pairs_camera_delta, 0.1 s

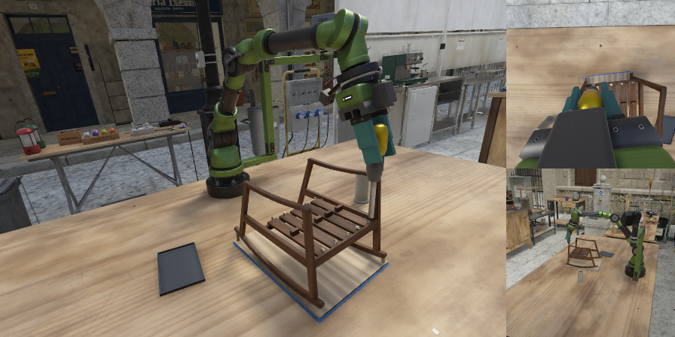R 225 -28 461, 30 95 7, -78 29 -56, 38. Camera 416, -9 -93 -35

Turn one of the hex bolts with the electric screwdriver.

position x=+1 y=+9 z=+2 grip=-10
